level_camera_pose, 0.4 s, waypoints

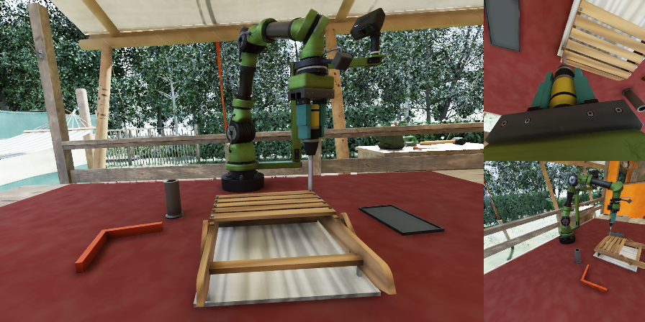R 157 25 512, 0 100 0, -85 0 -52, 34. Camera 243, -1 16 99, 100 5 0
R539506378500600500415500448034

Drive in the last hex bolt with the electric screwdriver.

R539507378500600500415500448024
